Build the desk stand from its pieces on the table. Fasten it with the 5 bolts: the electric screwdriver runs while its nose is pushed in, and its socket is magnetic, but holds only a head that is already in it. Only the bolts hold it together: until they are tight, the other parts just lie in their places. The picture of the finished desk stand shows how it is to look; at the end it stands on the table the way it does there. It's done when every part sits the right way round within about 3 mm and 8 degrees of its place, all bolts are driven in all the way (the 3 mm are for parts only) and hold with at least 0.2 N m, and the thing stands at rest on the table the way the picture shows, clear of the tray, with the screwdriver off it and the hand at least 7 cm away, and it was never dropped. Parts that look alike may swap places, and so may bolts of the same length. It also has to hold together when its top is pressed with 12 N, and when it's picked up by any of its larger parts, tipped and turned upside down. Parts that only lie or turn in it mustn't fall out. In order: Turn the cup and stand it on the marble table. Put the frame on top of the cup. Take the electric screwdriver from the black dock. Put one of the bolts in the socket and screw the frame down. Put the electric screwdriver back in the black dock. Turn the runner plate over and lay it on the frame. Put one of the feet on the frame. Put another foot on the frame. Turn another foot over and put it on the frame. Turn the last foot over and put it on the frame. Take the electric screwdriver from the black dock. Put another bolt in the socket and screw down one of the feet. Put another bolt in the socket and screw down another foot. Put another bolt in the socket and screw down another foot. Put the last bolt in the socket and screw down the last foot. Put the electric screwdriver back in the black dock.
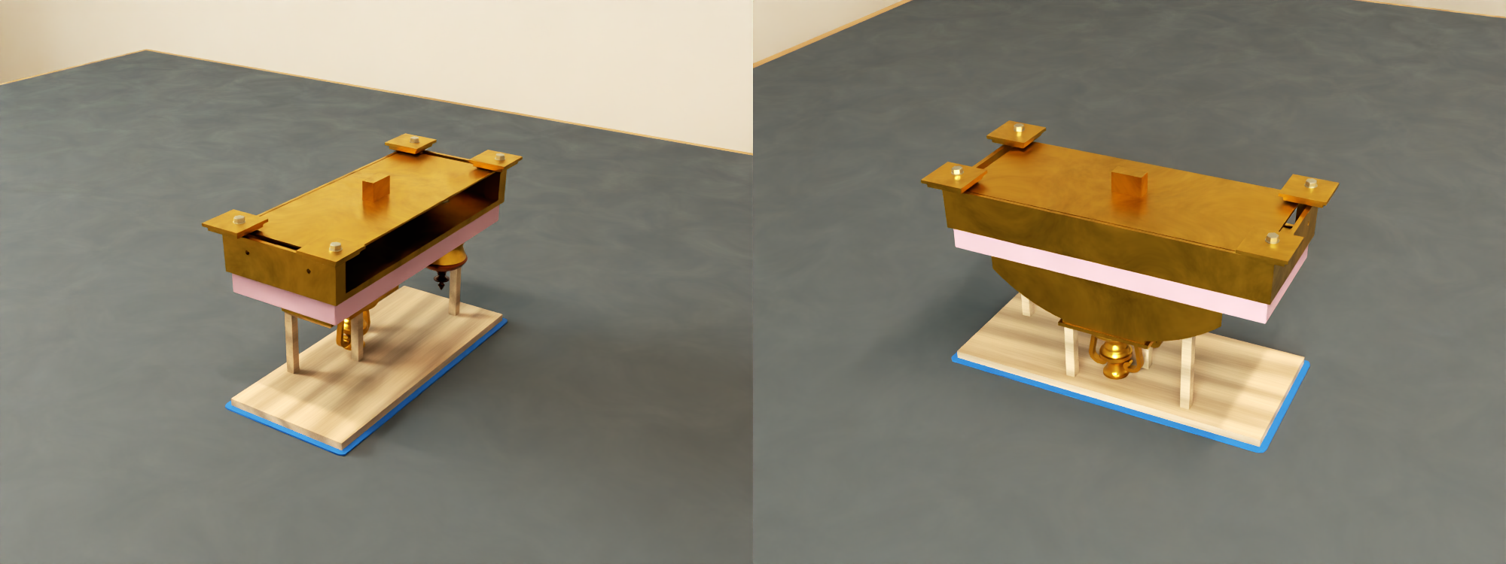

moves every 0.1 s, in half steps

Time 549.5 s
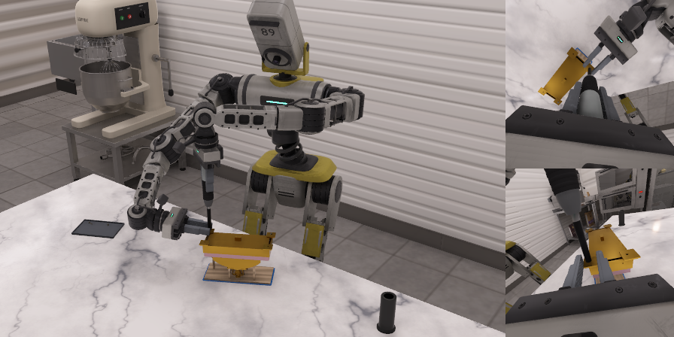C524 R465728646598512485485500401025e425695720 L463696647499600499464501593031e535647657

hold
hold
hold
hold
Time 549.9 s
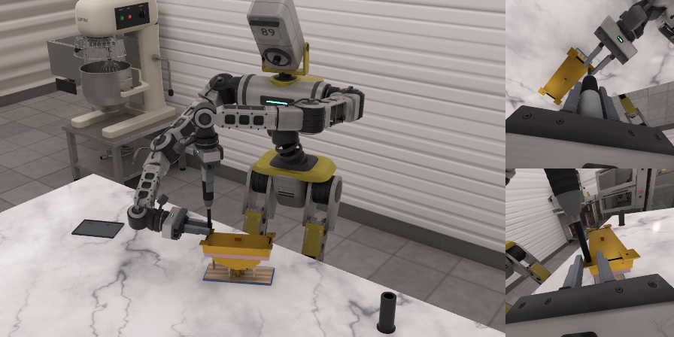C524 R465728646598512485485500401025e425695720 L464696647499600499464501593031e535647657

hold
L499512498
hold
hold
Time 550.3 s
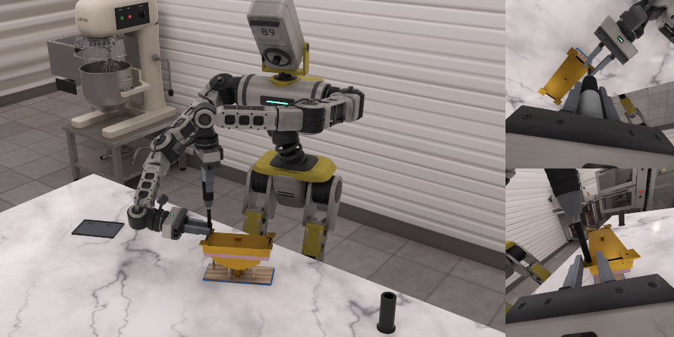C524 R465728646598512485485500401025e425695720 L463696647499600499464500593031e535647657

hold
hold
L500512500
hold
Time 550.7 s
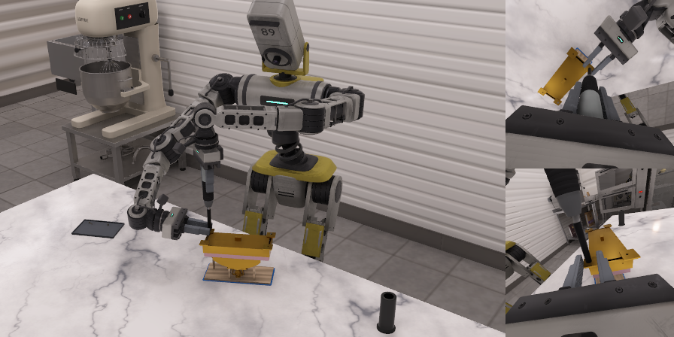C524 R465728646598512485485500401025e425695720 L463696647499600499464500593031e535647657

hold
hold
hold
hold
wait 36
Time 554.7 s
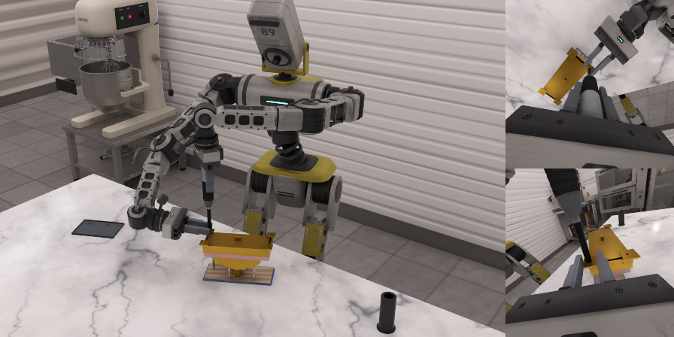C524 R465728646598512485485500401025e425695720 L463696647499600499464500593031e535647657

hold
hold
hold
hold
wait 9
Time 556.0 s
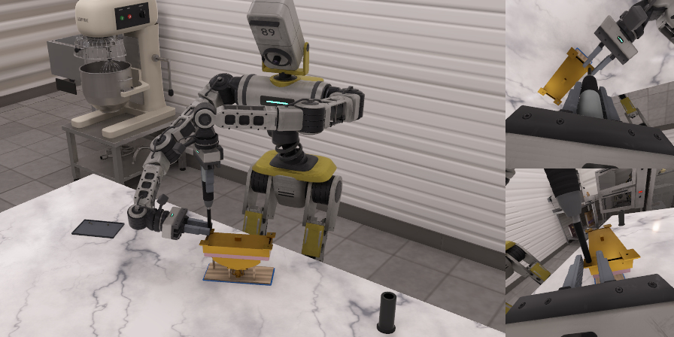C524 R465728646598512485485500401025e424695720 L463696647499600499464500593031e535647657

R498502501500500500517
hold
hold
R499500498
R496498500
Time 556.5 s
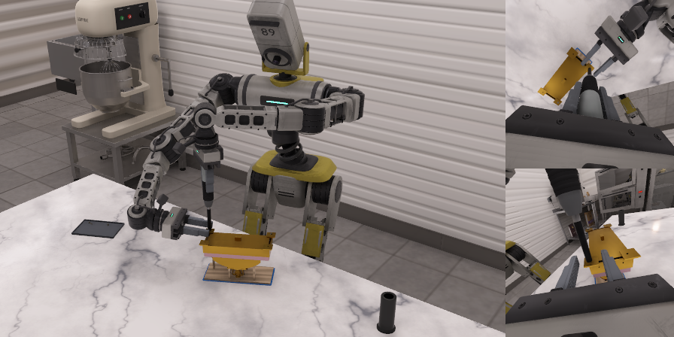C524 R464728646598512485485500401042e424695720 L463696647499600499464501593031e535647657

R485490500 L498506501
R475482503504500500500 L498502501
R475476508512502502500e471478514 L500500500
R472480516526504505500 L500496500
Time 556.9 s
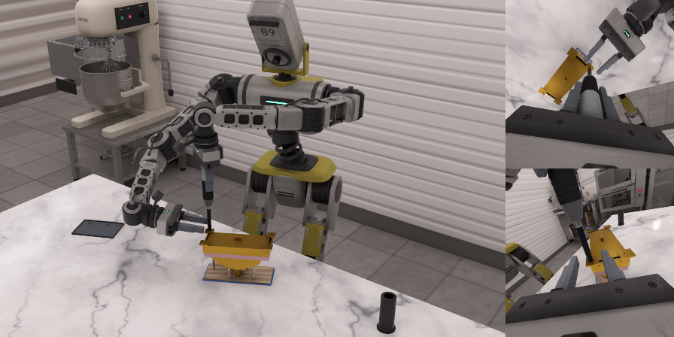C524 R460725647598513485484503401042e421692722 L463696647499600499464501593031e535647657

R461498526543506511500 L500484500
R449512533555510513500 L504472499
R443514536559514513500 L516456498
R444516538560516515468 L536454494
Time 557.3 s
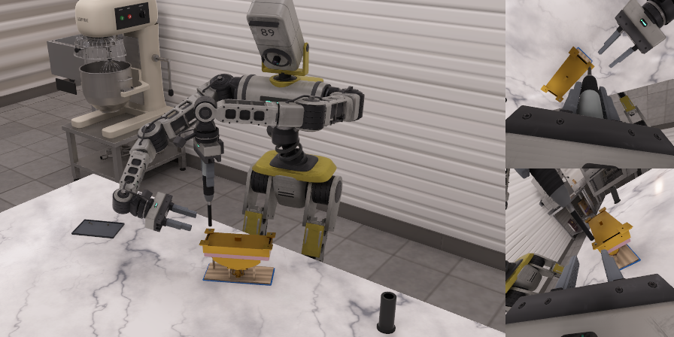C524 R452725653596525485477533408042e413686728 L464692647499600499464500593031e537644657

R446516537558520516500 L558452490
R445516535558522516500 L576452487
R445514535558524516500 L589464486
R445516535556526516500 L597480485
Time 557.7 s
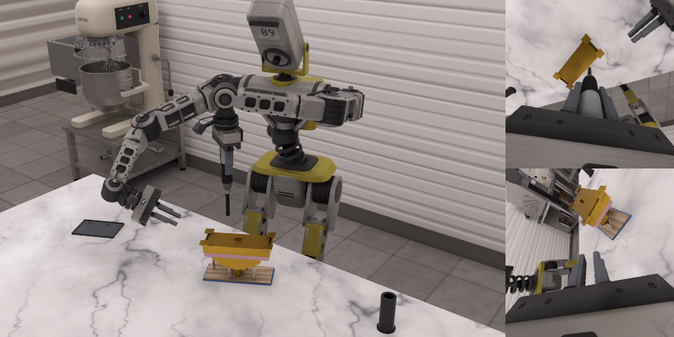C524 R438729661588544486457567440010e407680735 L480681644499600499464501593031e552640652

R444516538555528514500 L597492485
R443514540553532515500 L597496483
R442514538552534516500 L598498480
R442514538550536517500e486468523 L598500480
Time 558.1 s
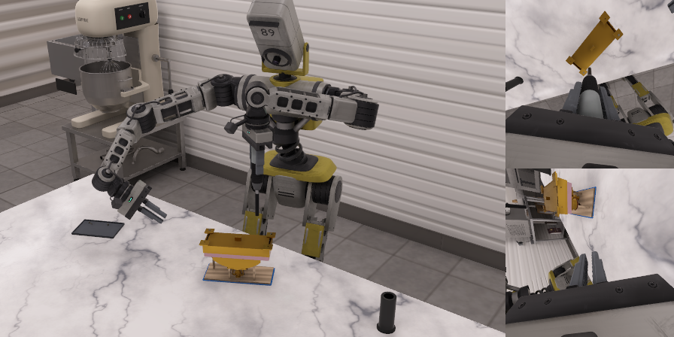C524 R427732669581558487441577477010e403674741 L499680641498600499464501593031e572641648

R441514536549536515500 L597506483
R441514536547538516500 L592510487
R444516538545542516500 L582510489
R444514538543544517500 L566508488
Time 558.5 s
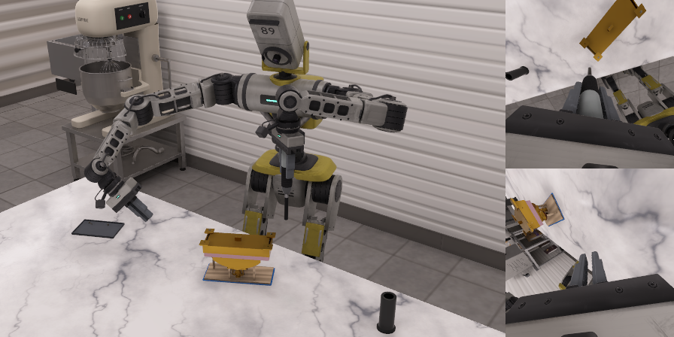C524 R413736678568573489432568528010e400669746 L521682637499600499464500593031e591644650

R441514536542544518500 L546508492
R441514535540546519500 L528506495
R439514535538548519500 L514502498
R438514538535550518500 L508500499
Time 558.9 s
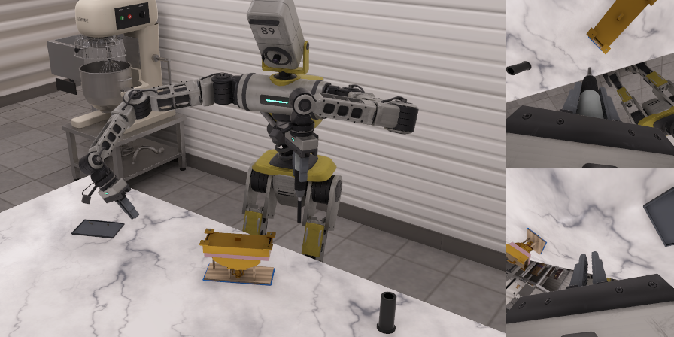C524 R402738685556583491440548564010e399665751 L528684636499600499464500593031e598646651

R440514537533552519500
R441512535532552520500 L502498499
R441510535529554519500e495480515
R441508535525556520500
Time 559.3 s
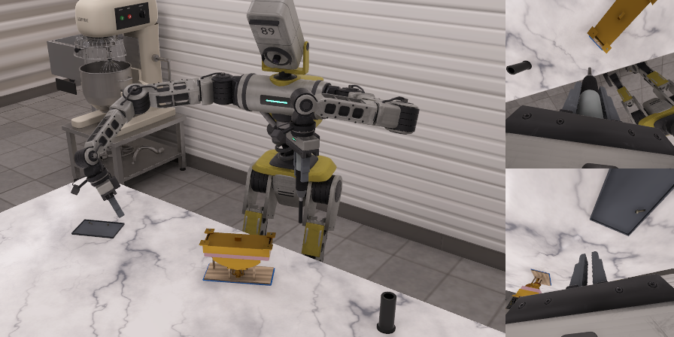C524 R387741693539592494470518594010e398661754 L529684636499600499464500593031e598647651

R441510535523556521500
R441510535522556522500
R440512537519556520500
R439510535517558521500e497504520
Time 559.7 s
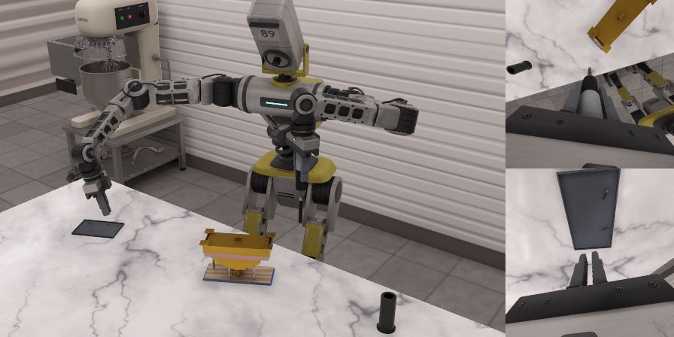C524 R374744701522597497511501599010e397659758 L529684636499600499464500593031e598647652

R439510535513558523500 Le502494499
R441510536511556522500e499502518
R448510532508552520500 Le500496500
R457514528505544517500e500514515
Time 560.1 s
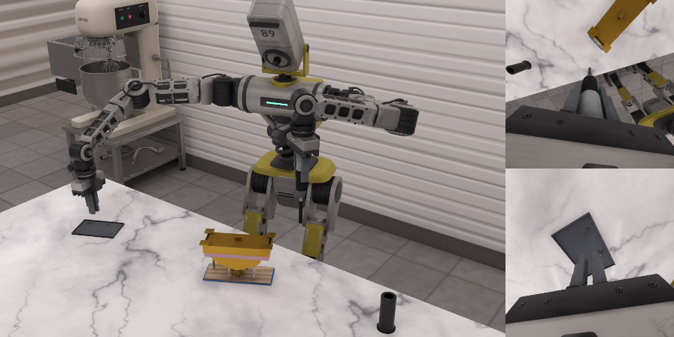C524 R361746709506600500551497586010e397660762 L529684636499600499464500593031e598647651

R472516516502528510500 Le500494500
R487524512501512504500e500514500
R496516501 Le503492501
R500514504501500502500e501510504
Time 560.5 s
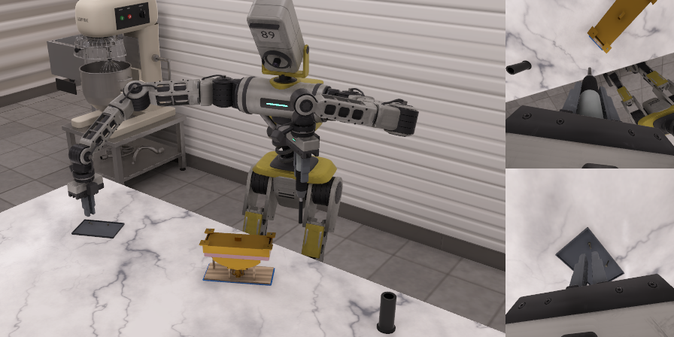C524 R358750712501600501562499579010e397662762 L529684636499600500464500593031e598647652

hold
R501506504
hold
hold
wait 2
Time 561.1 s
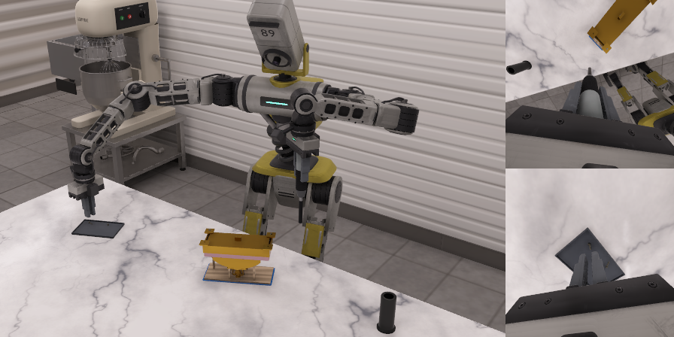C524 R358751712500600500562500579010e397662762 L529684636499600499464500593031e598646652

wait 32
R500506500
R501516502
R501528502
R501534502
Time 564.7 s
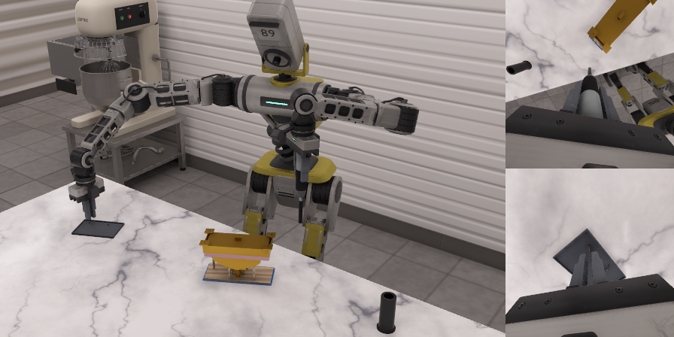C524 R358754712500600500561500579010e397664761 L529684636499600499464500593031e598646652

R501530502
R503522501500498500500
R500514500
R500508500
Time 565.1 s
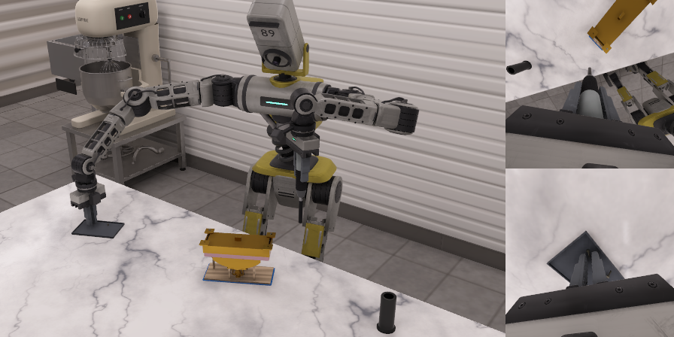C524 R358759712500600500561500579010e397666759 L529684636499600499464500593031e598646652

R500504500
R501502502
R501502502500500500497
hold
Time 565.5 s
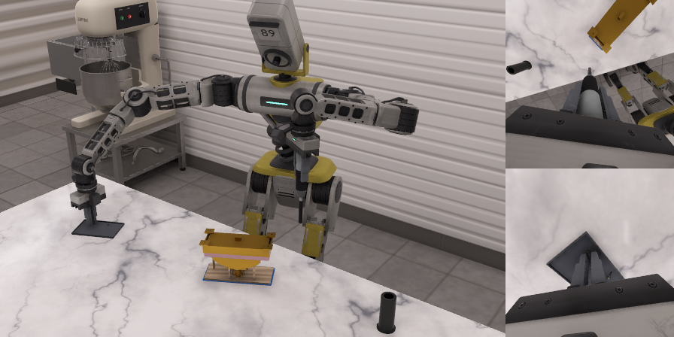C524 R358760712500600500561500579007e397667759 L529684636499600499464500593031e598646652

R501502502500500500497
hold
hold
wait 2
R500502500499500498505
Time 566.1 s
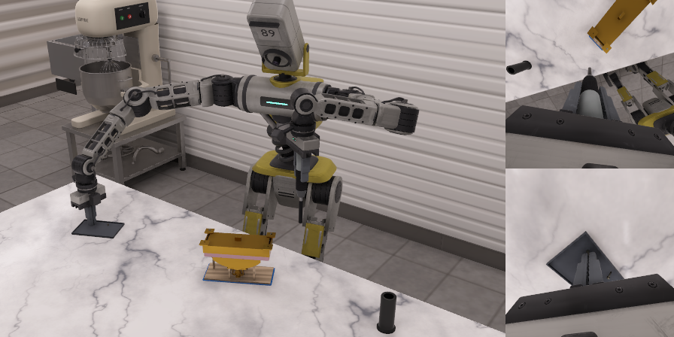C524 R358760712500600500561500579002e397666759 L529684636499600499464500593031e598646652

hold
hold
hold
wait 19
R500494500
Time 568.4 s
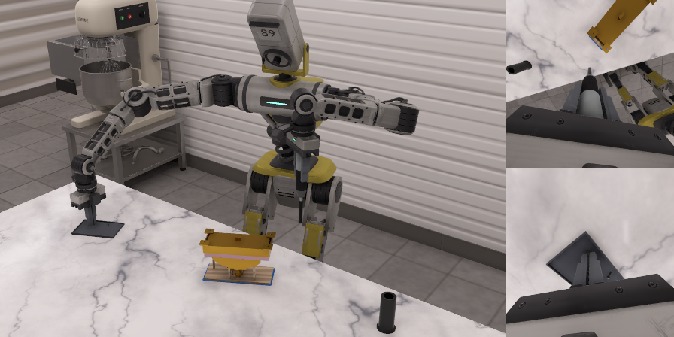C524 R358759712501600500561500579002e397667759 L529684636499600499464500593031e598646652

R500482500
R507464497499492498500
R519452494499480492500
R536458488497466486500
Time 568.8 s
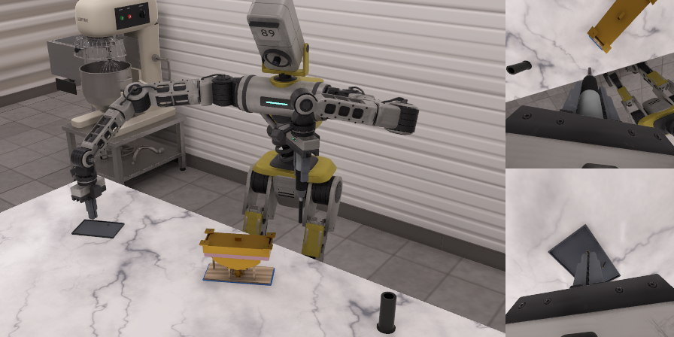C524 R361751711504600499552498585002e397664762 L529684636499600499464500593031e598646652

R551474482494452481500
R558486479493444477500
R560488478488442477500
R560488478487442477500
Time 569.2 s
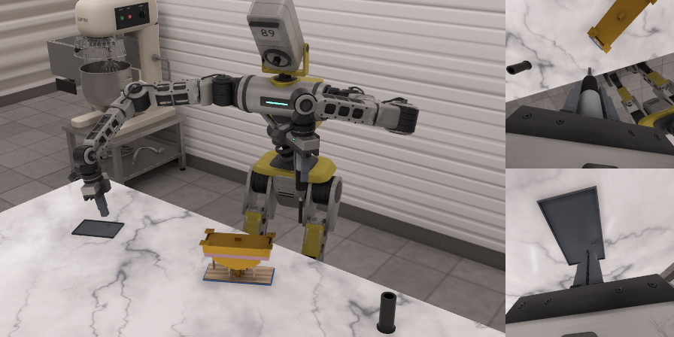C524 R373748706521598498513500599002e397663763 L529684636499600499464500593031e598646652

R558488479485442478500
R558490477481444480500
R558490477478444478500
R558488477476446477500
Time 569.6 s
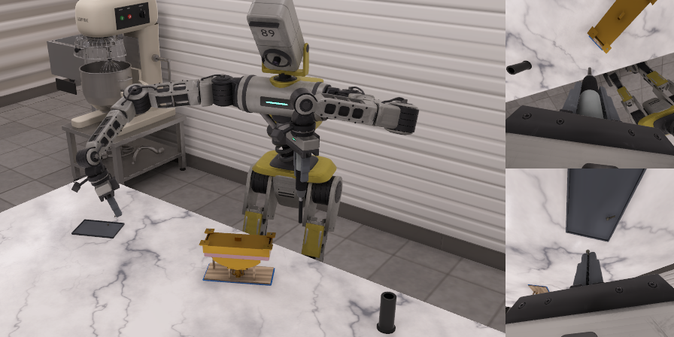C524 R386746701538593496472515595002e397665762 L529684636499600499464500593031e598646652

R557488475474446478500e501502487
R558486477470448480500 Le500498500
R558482477468448480500e501506493
R558482479466450479500
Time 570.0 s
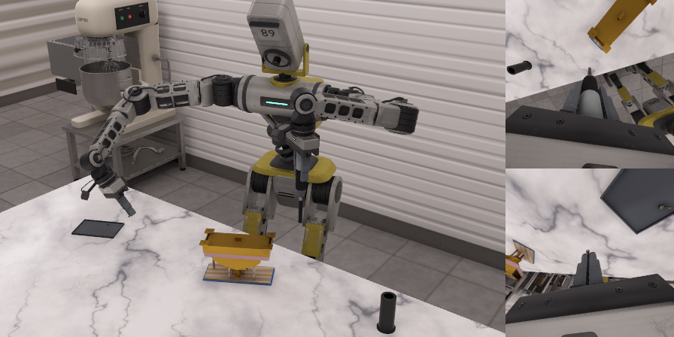C524 R399742696553584494443541571002e397665759 L529684636499600499464500593031e598646652

R558486479466452479500
R558484477464454480500
R558484479462454481500
R556484480458456480500 L491498506
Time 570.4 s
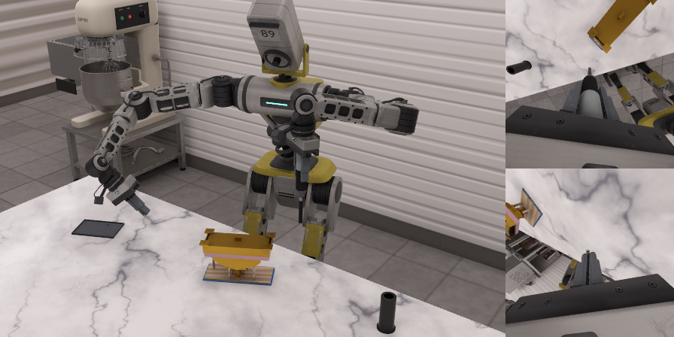C524 R411739691567574493432565533002e398668757 L529684636499600499464500593031e598647652

R556484478456458481500 L481498512
R556484478454460482500 L461496522
R558484479454462482500 L442494532
R556486480451464481500 L426492541
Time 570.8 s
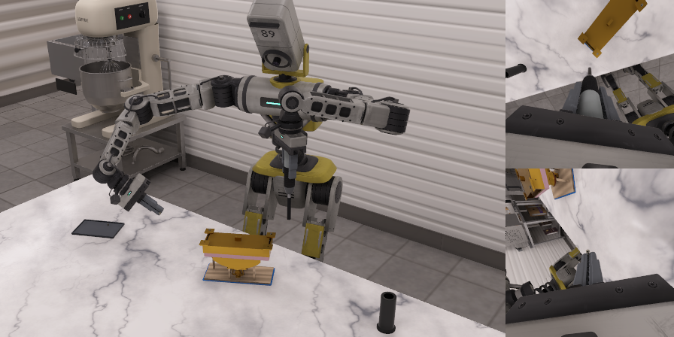C524 R424735687579561492439578488002e398672755 L519683641499600499464500593031e591646650

R554486478449466481500 L418492544
R554482478449468481500 L415494547500500500500
R556480478448470482500 L415496547e419480498
R554482478445474481500 L416496549500500500500
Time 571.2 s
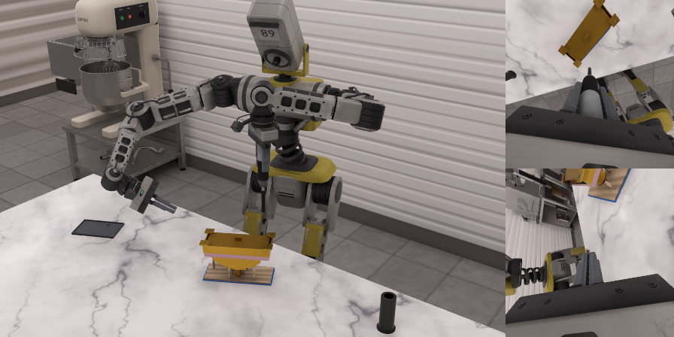C524 R436731682588546491457572446002e400677752 L501682651500600499464500593031e574642648

R555484480445476481500 L414494549
R555484480443478482500 L412492550
R556482480443480482500 L410490549500500500500
R556482480441482483500 L412490548
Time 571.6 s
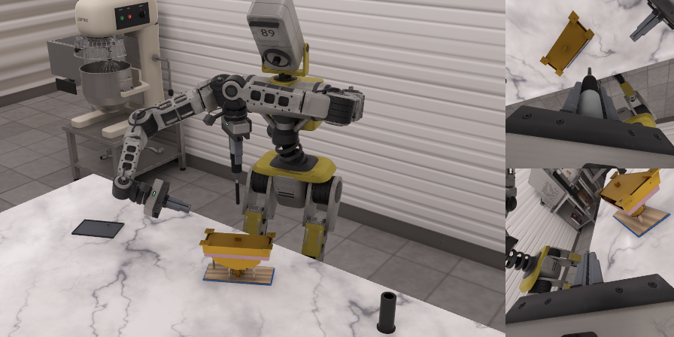C524 R448728677595529490477546414002e402683750 L481681662500600500464500593031e554639651

R555484480441484483500 L414490548500500500500
R550484480447488485500e515524483 L420490543
R545486482451492485500 L429492537
R535488486461494490500 L448500527
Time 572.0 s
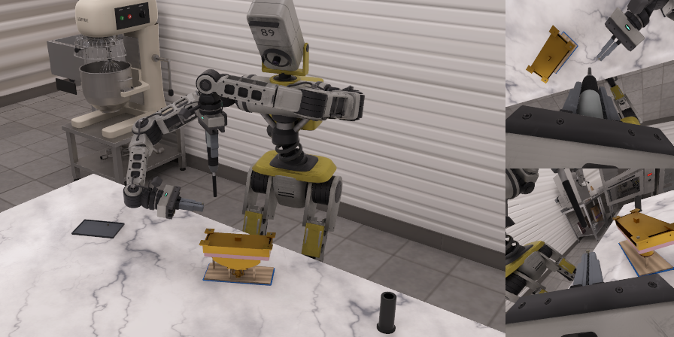C524 R458725673599513490488512401002e406689746 L465679671501600500464500593031e536637659

R524492490474496493500 L470508516
R515494494483498496500 L485510506
R507498497490500497500 L494508502
R504498499 L501506502
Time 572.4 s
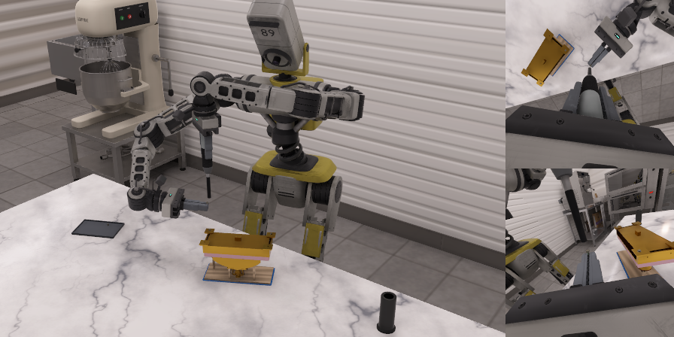C524 R461723672599509489489500401002e407692745 L462682673500600500464500593031e532638662

R502498499497500499500
hold
hold
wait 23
L498500501
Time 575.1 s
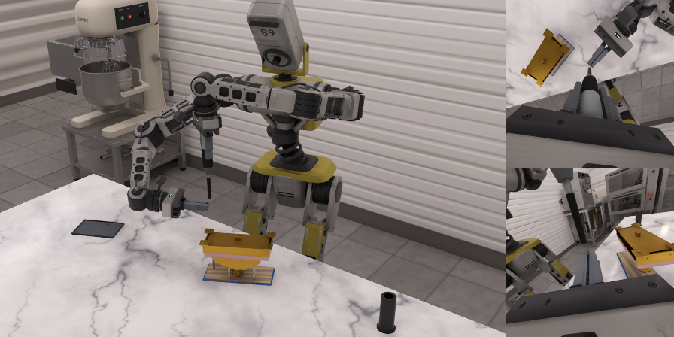C524 R461723672599509489489500401002e407692745 L462682673500600500464500593031e532638662

L496502500
L493506499
L491508499
L493508499
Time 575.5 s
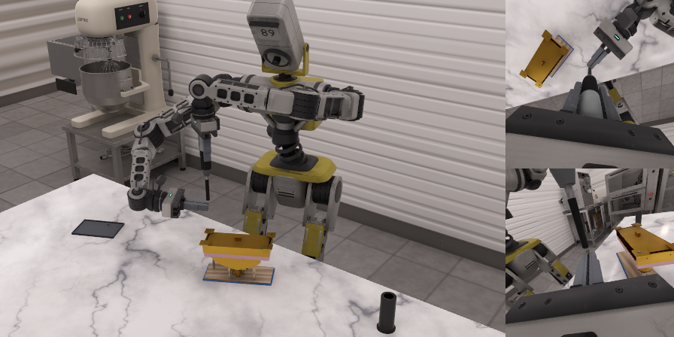C524 R461723672599509489489500401002e407692745 L460684673500600500464500593031e531639662

L496506500
hold
L500500500
L502502499
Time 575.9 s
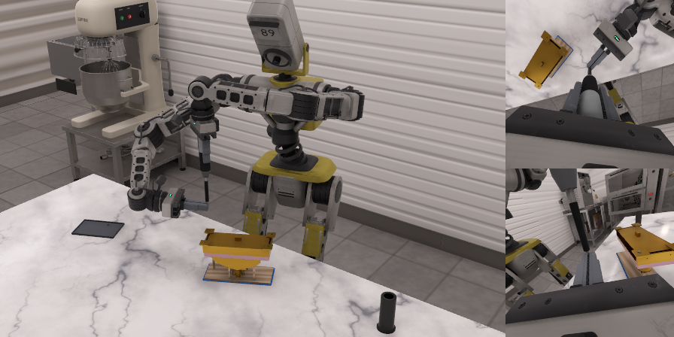C524 R461723672599509489489500401002e407692745 L460685673500600500464500593031e531640662

L502504499
L500504500
L500506500
L500508500
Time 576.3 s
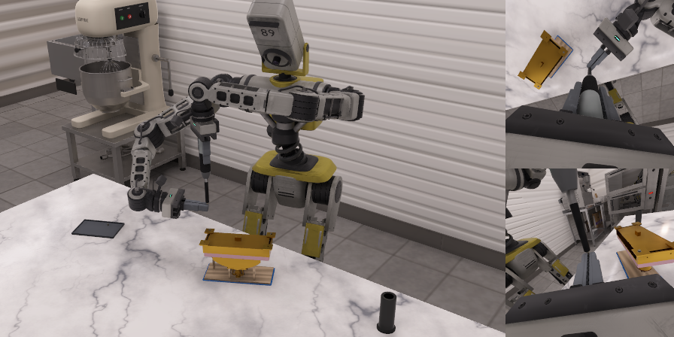C524 R461724672599510489489500401002e407692745 L460685672500600500464500593031e531640662

L500510500
L500512500
L500514500
L500514500
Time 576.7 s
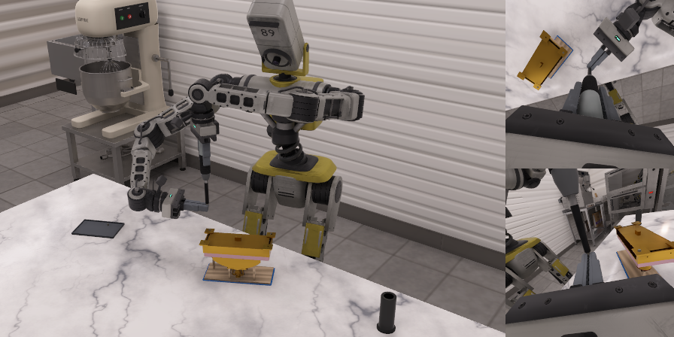C524 R461724672599510489489500401002e407692745 L460687672500600499464500593031e531641662

L502512499
hold
hold
L500504500
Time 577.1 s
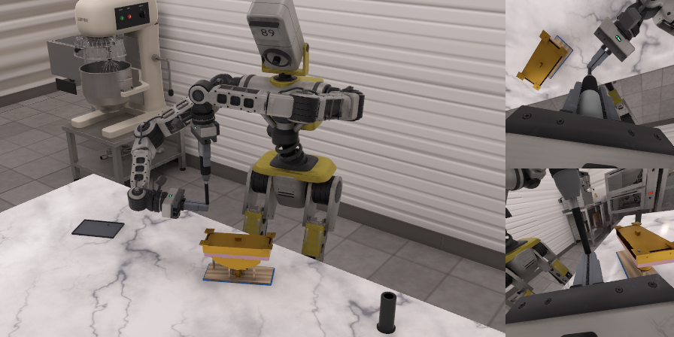C524 R461724672599510489489500401002e407692745 L460687672500600500464500593031e531641661

L500496500
R500496500499500498505 L498492501
hold
hold
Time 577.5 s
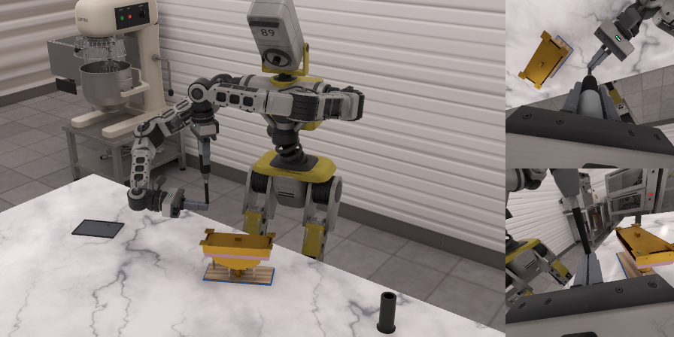C524 R461723672599509489489499401001e407692745 L460686672501600499464501593031e531640662

hold
hold
hold
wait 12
R500498500500500500515
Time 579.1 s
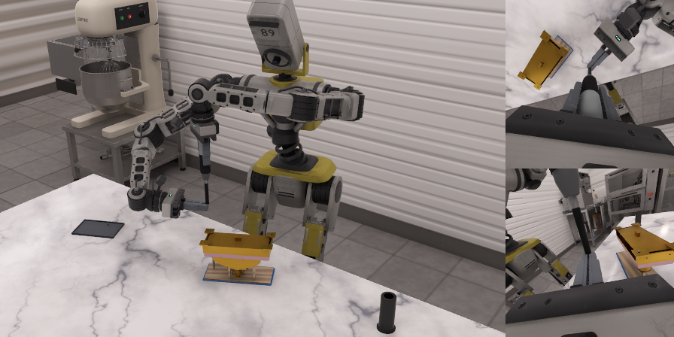C524 R461723672599509489489500401001e407692745 L460686672500600500464501593031e531641662

R500500500
hold
hold
hold
L500488500
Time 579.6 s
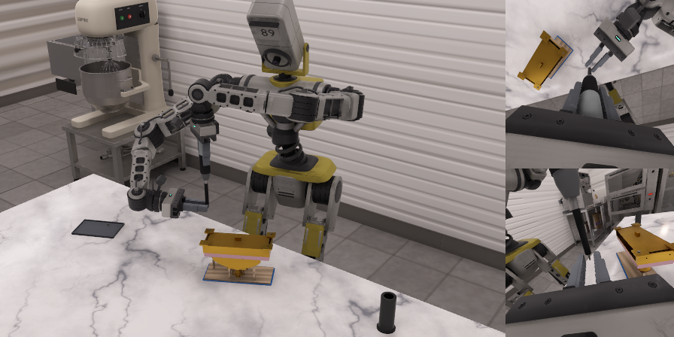C524 R461723672599509489489500401016e407692745 L460686672500600500464500593031e531641662

L500476500
L501466502
L501464502
L500474500
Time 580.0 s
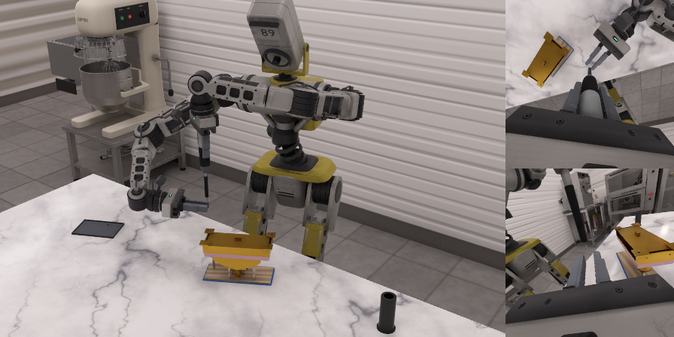C524 R461723672599509489489500401016e407692745 L460680672500600500464500593031e531638663

L502488499
hold
L500498500
hold
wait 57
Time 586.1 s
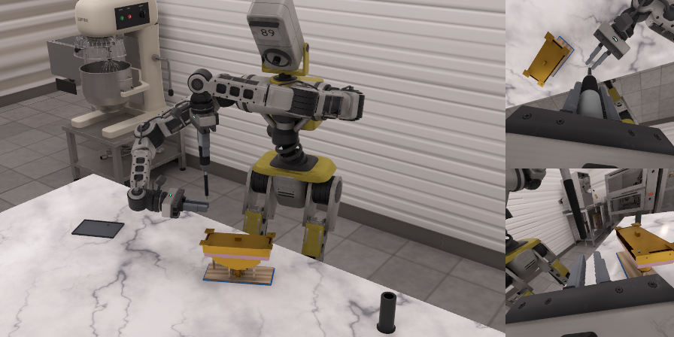C524 R461723672599509489489500401016e407692745 L460679672500600500464500593031e531637663

R492498501 L506498493
R481498501500500500526 L517500483
R487496494501500502500 L532502466
R502494484501500504500 L547502451
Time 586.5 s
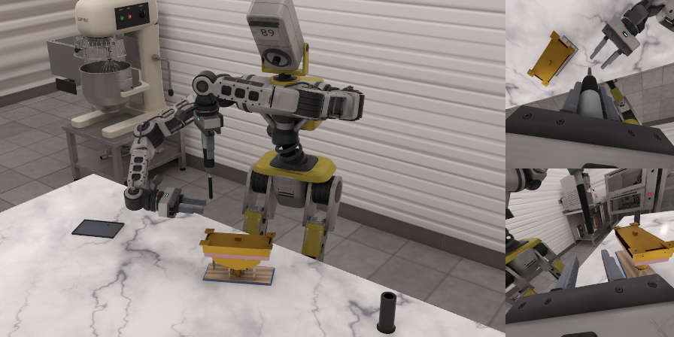C524 R459723671599510489489500401042e407692745 L465680667500600499464501593031e534638661

R522490468501500508500 L560504439
R536486451503500512500 L566508433
R547484436502500514500 L569508429
R550482426502502516500 L568506428
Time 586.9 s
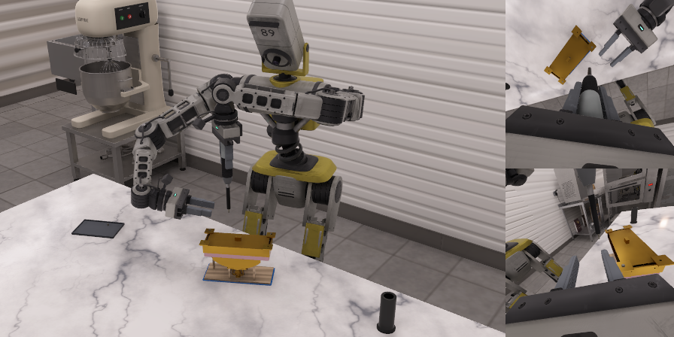C524 R467720660598519490489500401042e410690737 L479682652500600500464500593031e548640653

R553482423502504516500 L570504427
R553484423503502518500e532472429 L570506427
R554484425501502519500 L570506427
R553480427501502519500 L566506428500500500500
